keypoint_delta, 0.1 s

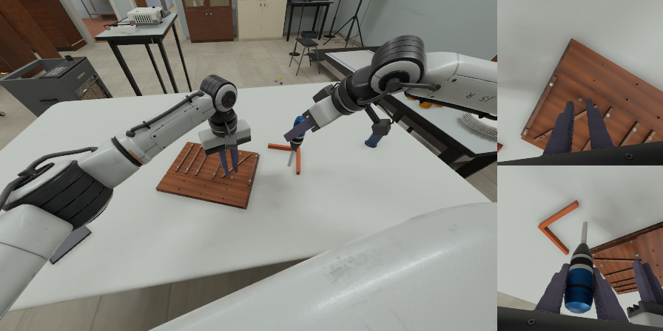R 135 314 387, -34 84 42, -78 0 -63, 37. L -59 429 341, 1 100 1, -90 1 -43, 20. Base. Head -20 50. Camera 496, 0 77 64, 100 0 0

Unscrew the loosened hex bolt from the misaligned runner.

R500499500492500493508500506 L502515500501500503494501497 B500500500
